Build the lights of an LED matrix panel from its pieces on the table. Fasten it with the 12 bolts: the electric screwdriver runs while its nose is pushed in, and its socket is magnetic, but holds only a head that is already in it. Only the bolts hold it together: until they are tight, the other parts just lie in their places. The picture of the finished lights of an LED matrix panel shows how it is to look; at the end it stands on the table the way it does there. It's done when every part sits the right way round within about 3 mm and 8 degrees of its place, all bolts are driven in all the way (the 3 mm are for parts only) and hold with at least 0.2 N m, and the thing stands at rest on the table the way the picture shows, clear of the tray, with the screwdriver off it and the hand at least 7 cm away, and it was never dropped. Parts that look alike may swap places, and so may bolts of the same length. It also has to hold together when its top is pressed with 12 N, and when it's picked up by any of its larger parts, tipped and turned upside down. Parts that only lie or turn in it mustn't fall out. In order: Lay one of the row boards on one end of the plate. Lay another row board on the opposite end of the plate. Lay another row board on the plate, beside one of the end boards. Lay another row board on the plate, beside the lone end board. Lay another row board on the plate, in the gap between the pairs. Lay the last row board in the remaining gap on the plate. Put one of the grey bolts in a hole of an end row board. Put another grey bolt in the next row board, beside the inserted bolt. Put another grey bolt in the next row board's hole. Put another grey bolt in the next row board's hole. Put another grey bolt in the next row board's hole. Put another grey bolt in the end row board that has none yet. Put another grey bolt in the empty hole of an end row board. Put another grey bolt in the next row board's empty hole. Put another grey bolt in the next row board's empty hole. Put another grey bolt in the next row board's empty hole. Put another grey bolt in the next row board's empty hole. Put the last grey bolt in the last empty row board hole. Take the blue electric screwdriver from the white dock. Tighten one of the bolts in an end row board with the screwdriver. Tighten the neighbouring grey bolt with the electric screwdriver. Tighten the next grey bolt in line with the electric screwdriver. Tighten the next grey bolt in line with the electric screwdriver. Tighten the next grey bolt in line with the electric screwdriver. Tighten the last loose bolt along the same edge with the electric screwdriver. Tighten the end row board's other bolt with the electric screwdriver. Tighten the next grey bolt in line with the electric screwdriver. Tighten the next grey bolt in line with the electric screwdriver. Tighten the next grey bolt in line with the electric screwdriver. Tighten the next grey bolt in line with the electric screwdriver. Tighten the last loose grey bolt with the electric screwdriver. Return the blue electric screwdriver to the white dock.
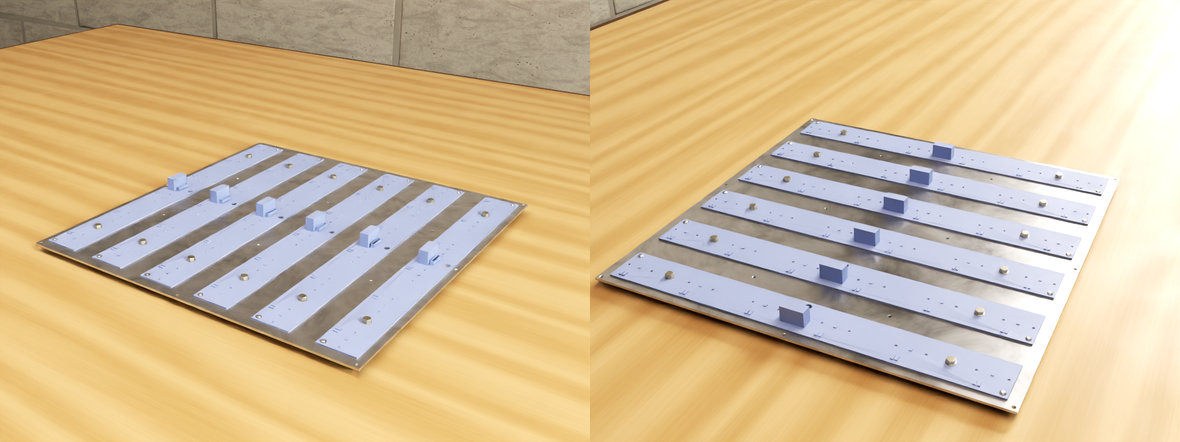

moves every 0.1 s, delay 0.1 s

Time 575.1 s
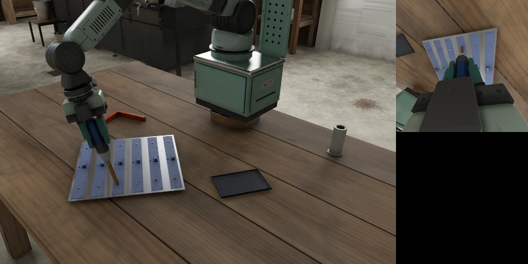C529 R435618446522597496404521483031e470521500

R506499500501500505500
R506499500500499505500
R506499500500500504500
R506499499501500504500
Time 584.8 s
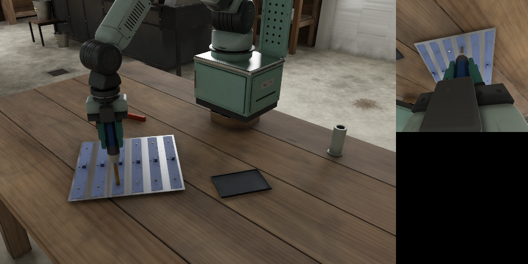C529 R442620446500600498401500483031e484511496

hold
hold
hold
hold
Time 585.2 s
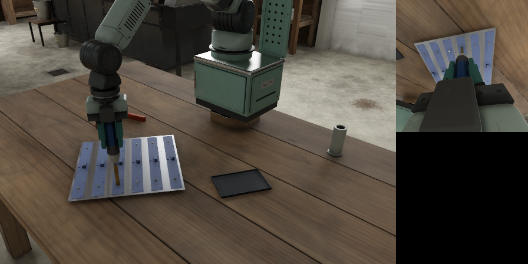C529 R442620446500600498401500483031e484511496

hold
hold
hold
R499502501500500499500
R498499501500500498500
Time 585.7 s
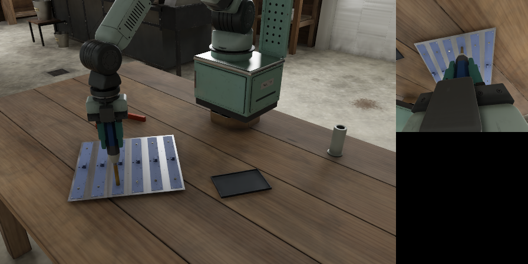C529 R442620446500600498401500483031e484511496

R494499502499500495500
R489500503498500491500
R485501504497500488500
R483502504497500486500
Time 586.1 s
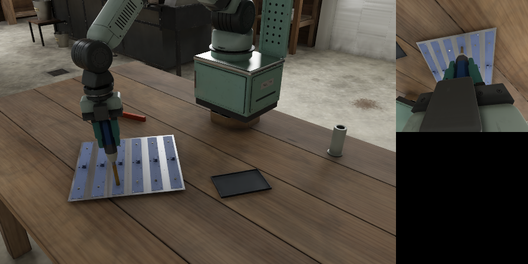C529 R439619447512599495402511483031e475515500

R482503504497501486500
R481504504496500486500
R482504504496500487500
R485504504497501489500
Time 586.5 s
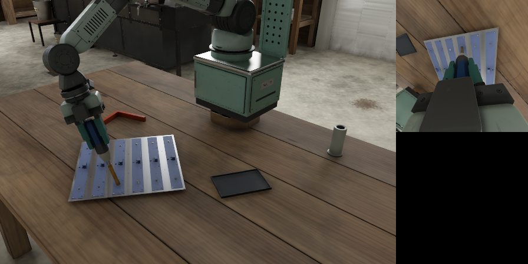C529 R432620448532594490406530482030e464525504

R489502502498500492500
R493500501499500496500
R497497500
R499493501499500501500
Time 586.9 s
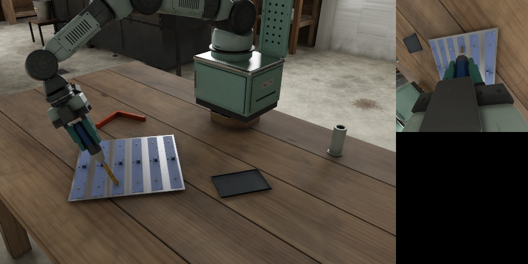C529 R428622449544589487411541481031e458536507

R504490502498500504500
R513491505497501507500
R521493509495502510500
R527494512493502512500
